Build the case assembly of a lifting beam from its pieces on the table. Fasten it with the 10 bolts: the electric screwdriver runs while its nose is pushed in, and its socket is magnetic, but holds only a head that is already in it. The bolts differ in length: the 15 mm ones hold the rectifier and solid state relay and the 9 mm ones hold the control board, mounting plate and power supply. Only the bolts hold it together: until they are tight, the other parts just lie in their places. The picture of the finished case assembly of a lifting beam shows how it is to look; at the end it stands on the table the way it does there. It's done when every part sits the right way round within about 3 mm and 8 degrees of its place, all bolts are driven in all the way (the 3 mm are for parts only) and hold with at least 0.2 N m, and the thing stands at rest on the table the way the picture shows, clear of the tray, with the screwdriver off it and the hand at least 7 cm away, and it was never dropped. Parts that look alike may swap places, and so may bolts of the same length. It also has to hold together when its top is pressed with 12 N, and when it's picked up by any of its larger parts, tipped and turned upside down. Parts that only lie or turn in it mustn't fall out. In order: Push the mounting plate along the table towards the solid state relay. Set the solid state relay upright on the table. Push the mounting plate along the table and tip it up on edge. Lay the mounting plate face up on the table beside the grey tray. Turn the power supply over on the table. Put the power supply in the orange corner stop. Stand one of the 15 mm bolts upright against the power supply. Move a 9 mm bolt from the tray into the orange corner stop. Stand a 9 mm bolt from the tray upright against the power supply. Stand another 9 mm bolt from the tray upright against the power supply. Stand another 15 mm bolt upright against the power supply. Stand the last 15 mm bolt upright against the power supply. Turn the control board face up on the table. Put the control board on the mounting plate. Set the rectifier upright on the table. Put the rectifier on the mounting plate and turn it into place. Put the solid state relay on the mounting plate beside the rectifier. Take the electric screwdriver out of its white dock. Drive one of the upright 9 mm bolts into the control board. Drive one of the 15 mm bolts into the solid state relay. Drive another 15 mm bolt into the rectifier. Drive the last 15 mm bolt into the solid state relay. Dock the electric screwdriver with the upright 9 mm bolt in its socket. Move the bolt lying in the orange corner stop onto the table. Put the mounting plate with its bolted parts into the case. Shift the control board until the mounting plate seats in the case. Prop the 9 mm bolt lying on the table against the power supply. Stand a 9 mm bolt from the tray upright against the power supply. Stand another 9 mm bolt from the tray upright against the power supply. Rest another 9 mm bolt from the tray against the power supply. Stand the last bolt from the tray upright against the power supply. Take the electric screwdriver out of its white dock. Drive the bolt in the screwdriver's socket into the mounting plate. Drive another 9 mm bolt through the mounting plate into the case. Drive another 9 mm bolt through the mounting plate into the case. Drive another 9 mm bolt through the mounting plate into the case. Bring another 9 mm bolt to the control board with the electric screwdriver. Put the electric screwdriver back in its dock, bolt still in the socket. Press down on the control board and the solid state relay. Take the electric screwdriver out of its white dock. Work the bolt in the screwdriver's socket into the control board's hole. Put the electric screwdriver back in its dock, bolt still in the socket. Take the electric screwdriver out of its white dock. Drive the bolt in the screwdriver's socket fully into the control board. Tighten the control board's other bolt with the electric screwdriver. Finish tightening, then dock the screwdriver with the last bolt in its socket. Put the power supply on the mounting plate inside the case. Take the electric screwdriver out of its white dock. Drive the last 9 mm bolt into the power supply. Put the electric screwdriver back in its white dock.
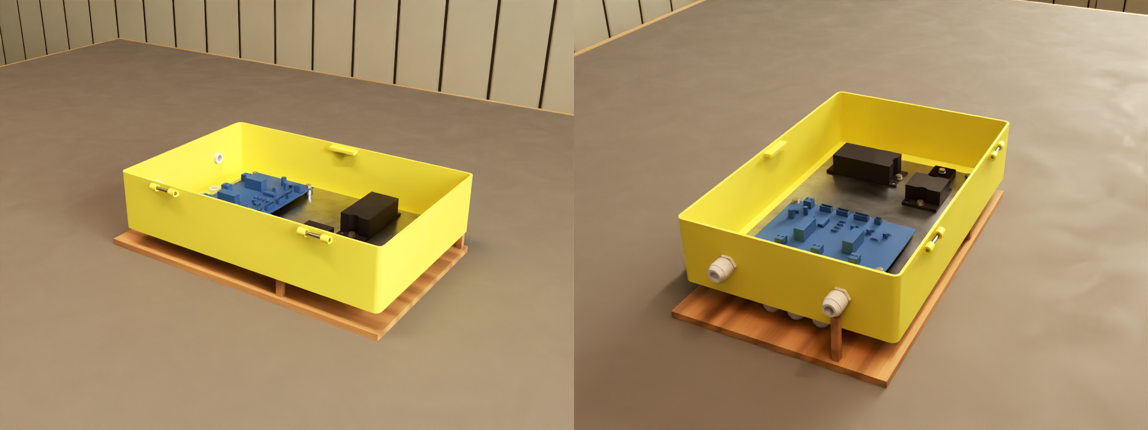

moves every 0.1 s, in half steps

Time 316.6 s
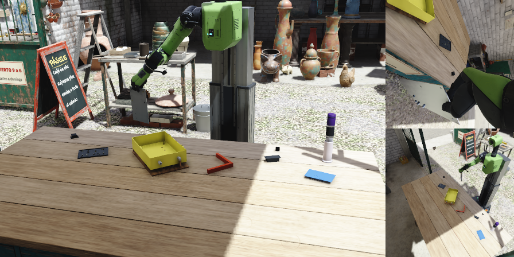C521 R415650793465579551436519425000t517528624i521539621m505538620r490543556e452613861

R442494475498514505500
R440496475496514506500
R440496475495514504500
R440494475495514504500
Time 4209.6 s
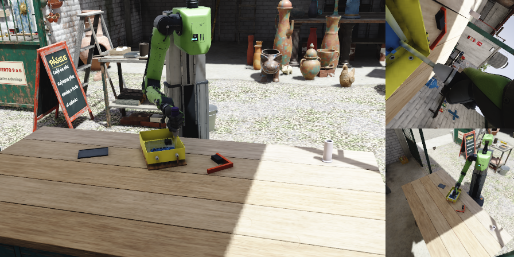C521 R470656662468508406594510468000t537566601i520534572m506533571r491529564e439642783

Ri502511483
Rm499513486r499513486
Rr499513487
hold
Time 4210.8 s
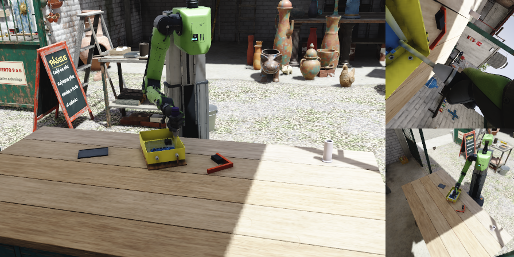C521 R471656662468508406594510469000t536565602i519534573m505533572r491530565e439642783

hold
Rr499513488
hold
hold
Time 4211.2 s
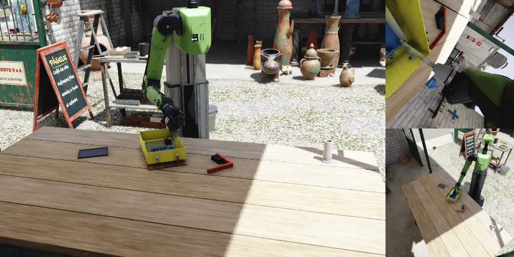C521 R471656662468508406594510469000t536565602i519535573m505533572r491530565e439642784

hold
hold
hold
hold
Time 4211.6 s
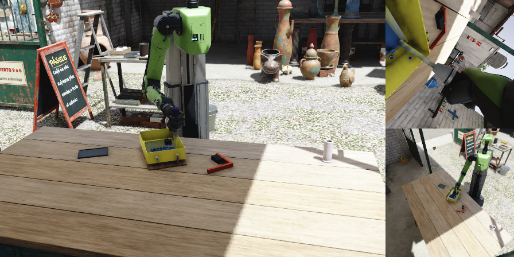C521 R471656662468508406594510469000t536565602i519535573m505533572r491530565e439642784

hold
hold
hold
hold
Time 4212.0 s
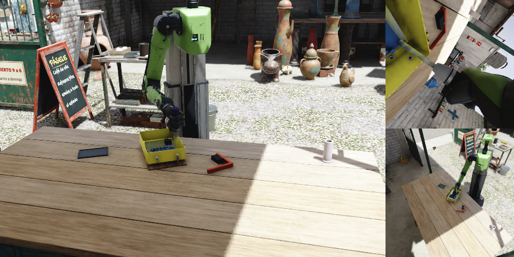C521 R471656662468508406594510469000t536565602i519535573m505533572r491530565e439642784

Rm501512485
hold
Rr499514488
Rt497506496i502511482m500512485
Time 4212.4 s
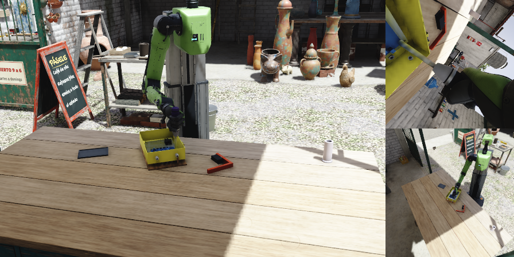C521 R471656662468508406594510469000t536565602i519535573m506533572r491530565e439642784

hold
hold
hold
hold
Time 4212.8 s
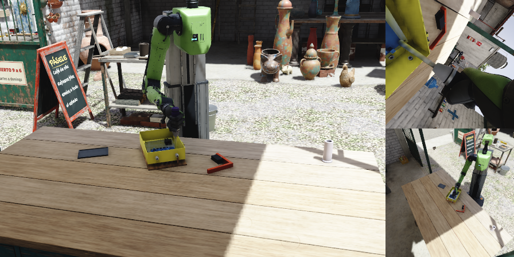C521 R471656662468508406594510469000t536565601i519535573m506533572r491530565e439642783

hold
hold
hold
hold
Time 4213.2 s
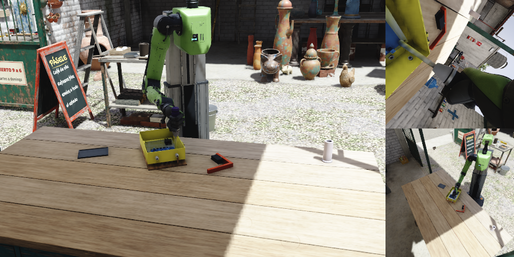C521 R471656662468508406594510469000t536565601i519535573m506533572r491530565e439642783

Ri503511482
hold
Rt498507497
Rm499512485
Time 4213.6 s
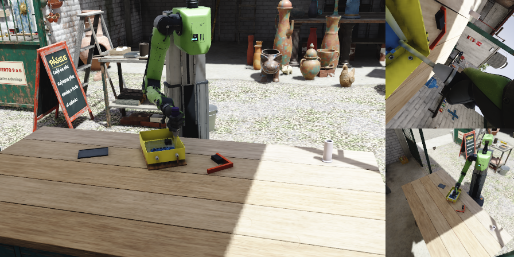C521 R471656662468508406594510469000t536565602i520535573m506533572r491530565e439642783

Rt498507496
hold
hold
hold
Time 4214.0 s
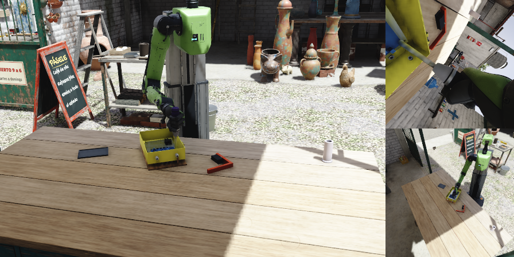C521 R471656662468508406594510469000t537565602i520534573m505533572r491530565e439642783

Rr499514489
hold
hold
Rm500512484
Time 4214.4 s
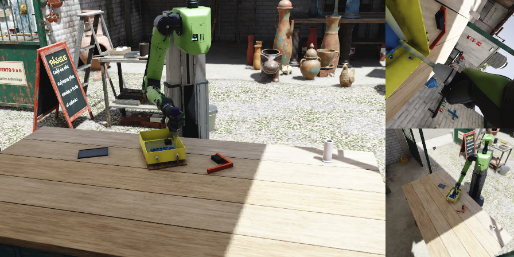C521 R471656662468508406594510469000t537565602i520535573m505533572r491530566e439642783

hold
hold
hold
hold
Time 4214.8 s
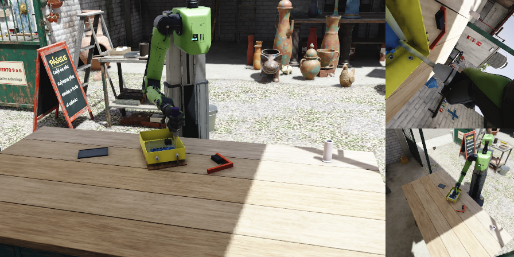C521 R471656662468508406594510469000t537565602i520535573m505533572r491530566e439642783

hold
Ri502510481r498513488
Rt497507495
hold
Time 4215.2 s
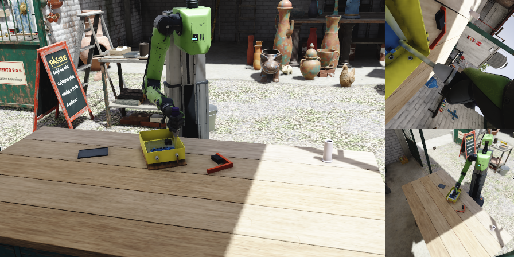C521 R471656662468508406594510469000t537565602i519534573m505533572r491530565e439642783

hold
Rt497507496
hold
Rm501512484r499513488
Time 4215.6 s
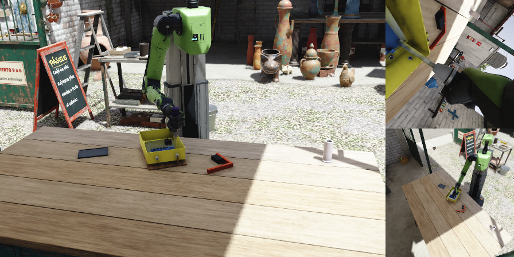C521 R471656662468508406594510469000t537566601i519534573m505533572r491530565e439642783

hold
hold
Rt497507497
hold
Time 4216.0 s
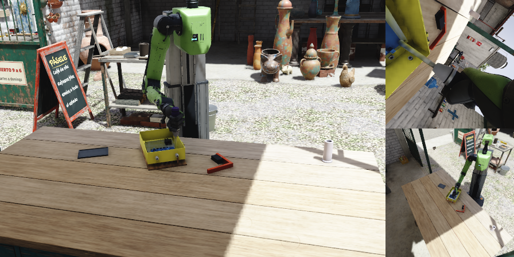C521 R471656662468508406594510469000t537565602i519534573m506533572r491530565e439642783

Rt497507496
Rm500512485
hold
hold
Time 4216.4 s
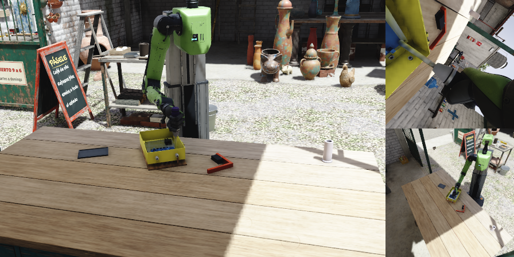C521 R471656662468508406594510469000t537565602i519534573m506533572r491530565e439642783

hold
hold
hold
Rm499512485
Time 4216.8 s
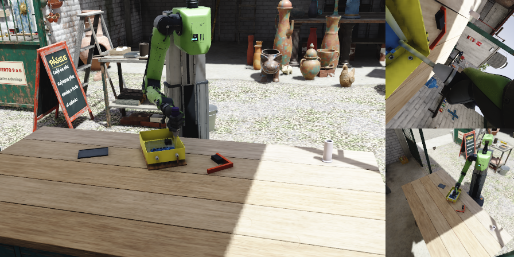C521 R471656662468508406594510469000t537565602i519534573m506533572r491530565e439642783

hold
hold
hold
hold
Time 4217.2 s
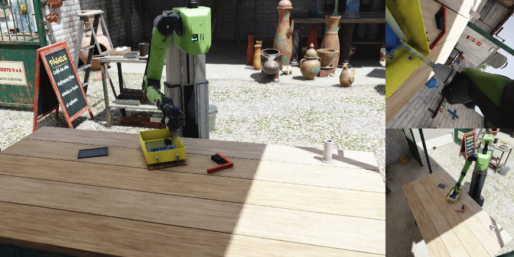C521 R471656662468508406594510469000t537565602i519534573m505533572r491530565e439642783

hold
hold
Rm500512485
hold
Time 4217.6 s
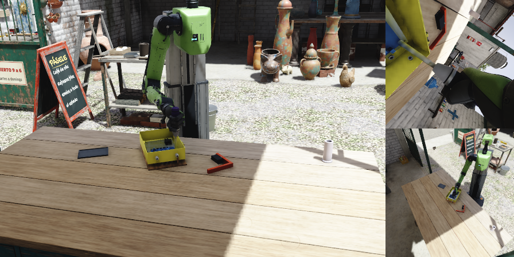C521 R471656662468508406594510469000t537565602i519534573m505533572r491530565e439642783

hold
hold
hold
hold
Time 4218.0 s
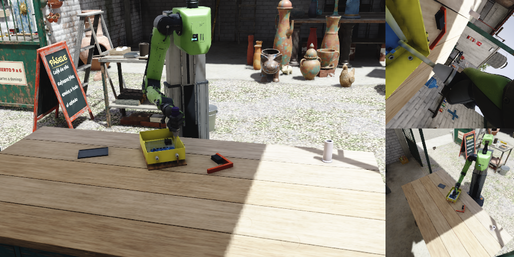C521 R471656662468508406594510469000t537565602i519534573m505533572r491530565e439642783

hold
hold
hold
Rm501512485r499514489
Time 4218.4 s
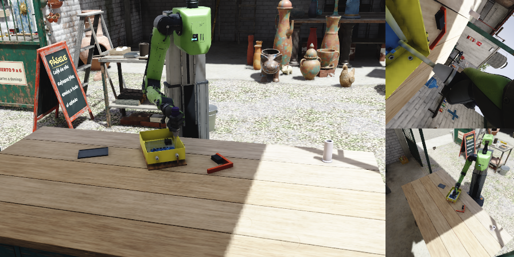C521 R471656662468508406594510469000t537565602i519534573m505533572r491530565e439642783

Ri503510481
hold
hold
hold
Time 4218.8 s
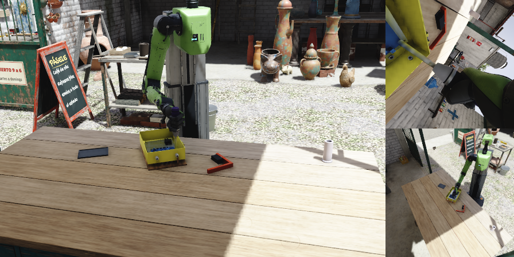C521 R471656662468508406594510469000t537565602i520534573m506533572r491530566e439642783

hold
Rm500512484
Rr499513488
hold
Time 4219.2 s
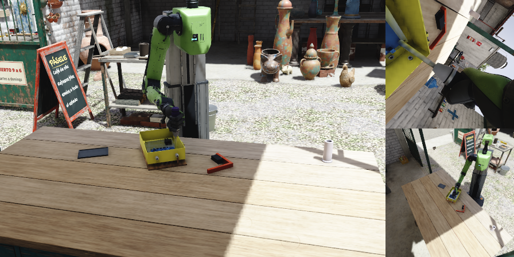C521 R471656662468508406594510469000t537565602i520534573m506533572r491530566e439642783

hold
hold
Rm499512485
hold
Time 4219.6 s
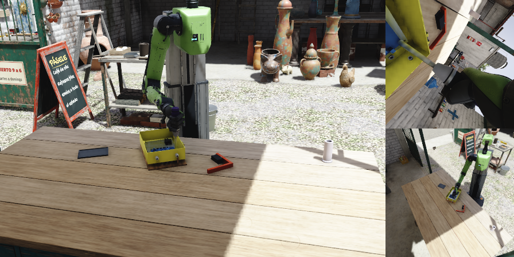C521 R471656662468508406594510469000t537565602i520534573m506533572r491530565e439642783

hold
hold
hold
hold
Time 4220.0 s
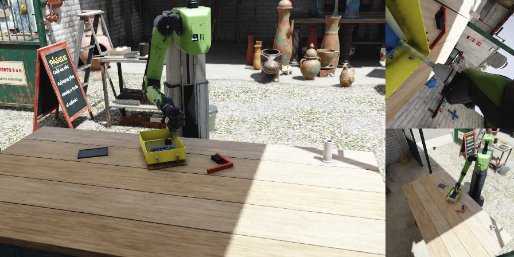C521 R471656662468508406594510469000t537565602i520534573m505533572r491530565e439642783

hold
hold
Rt497507495
Ri502510481m500512484
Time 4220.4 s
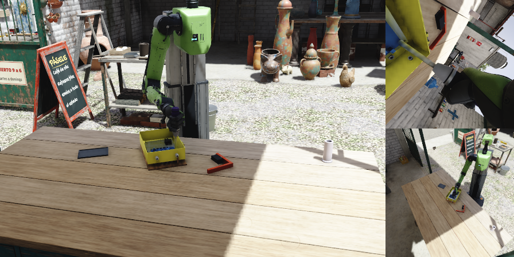C521 R471656662468508406594510469000t537565602i520534573m505533572r491530565e439642783

hold
Rt497507496
hold
hold
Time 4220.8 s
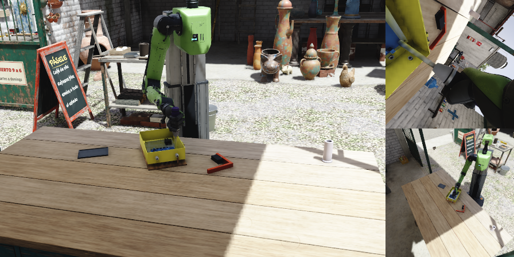C521 R471656662468508406594510469000t537566601i519534573m505533572r491530565e439642783

hold
hold
hold
hold
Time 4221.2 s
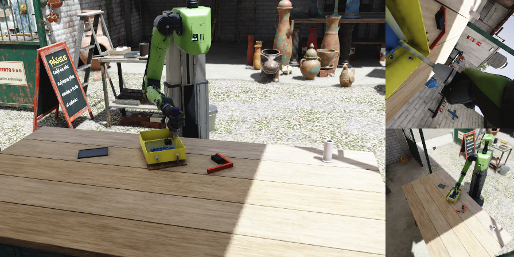C521 R471656662468508406594510469000t537566601i519534573m505533572r491530565e439642783

hold
Rm501512485
hold
hold
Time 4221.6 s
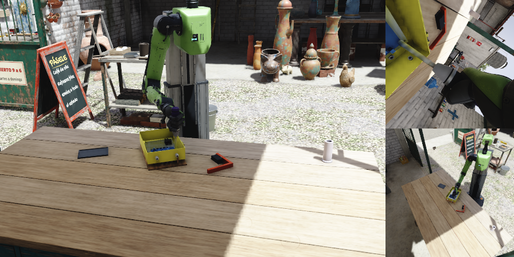C521 R471656662468508406594510469000t537566601i519534573m506533572r491530565e439642783

hold
hold
Rt497506497
Rm500512484r498513488
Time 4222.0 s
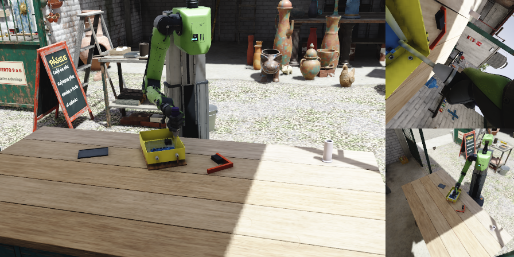C521 R471656662468508406594510469000t537565602i519534573m506533572r491530565e439642783

hold
hold
hold
hold
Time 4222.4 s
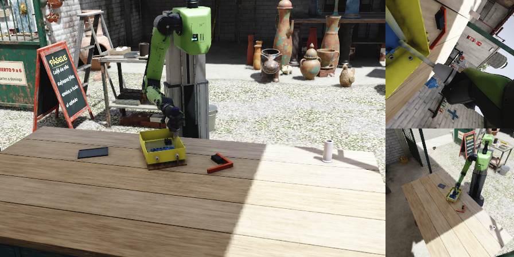C521 R471656662468508406594510469000t537565602i519534573m506533572r491530565e439642783

hold
Rm499512485
hold
Rr499513488
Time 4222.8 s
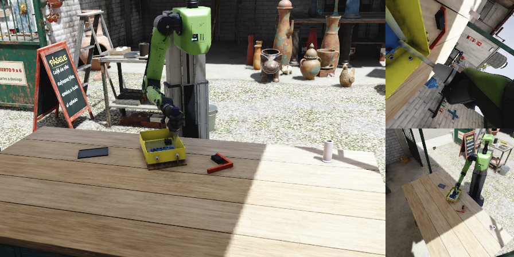C521 R471656662468508406594510469000t536565602i519534573m505533572r491530565e439642783

hold
Ri503510481
hold
hold
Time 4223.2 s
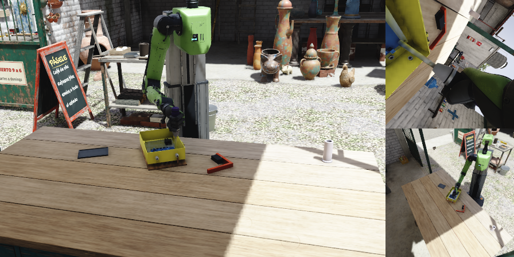C521 R471656662468508406594510469000t537565602i520534573m505533572r491530565e439642783

hold
Rm500512484
Rt498507496
hold
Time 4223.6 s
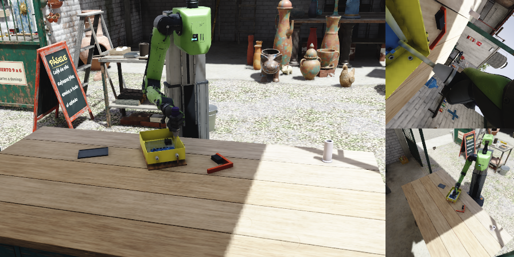C521 R471656662468508406594510469000t537565602i520534573m505533572r491530565e439642783

hold
hold
hold
Rm501512485
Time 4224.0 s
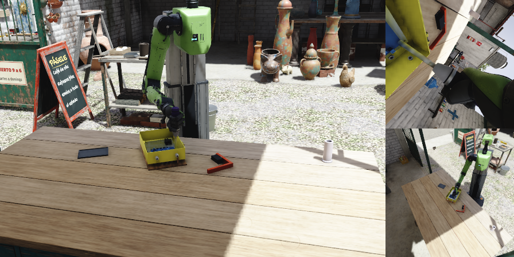C521 R471656662468508406594510469000t537565602i520534573m505533572r491530565e439642783

hold
hold
hold
Rt497507495
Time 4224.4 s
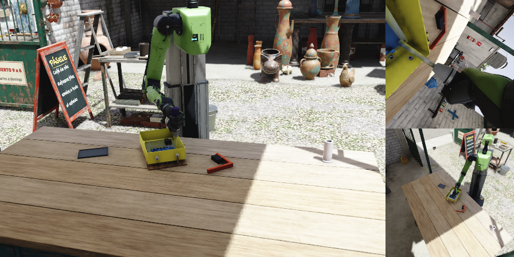C521 R471656662468508406594510469000t537565602i520534573m506533572r491530565e439642783

hold
hold
Ri502510481m500512485
hold
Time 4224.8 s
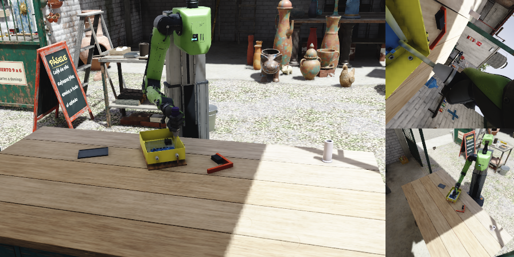C521 R471656662468508406594510469000t537566601i520534573m506533572r491530565e439642783

hold
hold
Rt497506497m499512485
hold
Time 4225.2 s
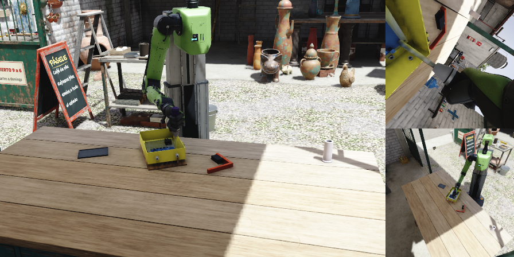C521 R471656662468508406594510469000t537566601i520534573m506533572r491530565e439642783

hold
hold
Rr499513488
hold
